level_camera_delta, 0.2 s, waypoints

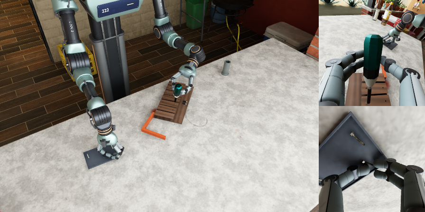R -218 958 633, 9 97 -21, 98 -12 -15, 6, tips 0 -12 129, 12 11 131, -12 11 130. L 91 784 905, -46 34 -82, -89 -23 40, 27, tips 0 23 145, 12 -21 147, -12 -22 146. Base. Camera 964, 0 70 71, 100 0 0

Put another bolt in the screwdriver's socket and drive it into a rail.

R499501500500500500499t500500500i500500500m500500500 L500499500500500500485t500473488i500523491m500521492 B500500500
